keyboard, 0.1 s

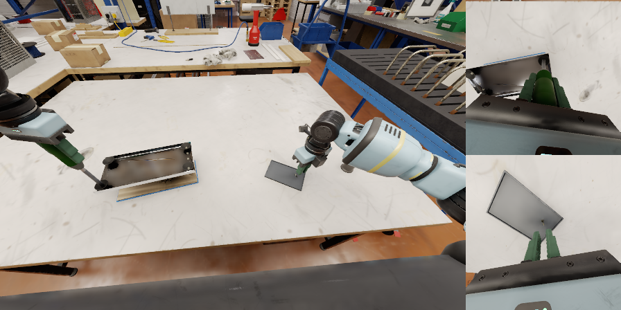R 260 481 338, 0 100 0, 91 0 41, 12. L -415 304 255, 0 100 -1, -99 0 14, 30. Base. Camera 539, 0 76 65, 100 0 0

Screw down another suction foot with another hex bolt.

L> s1 x29
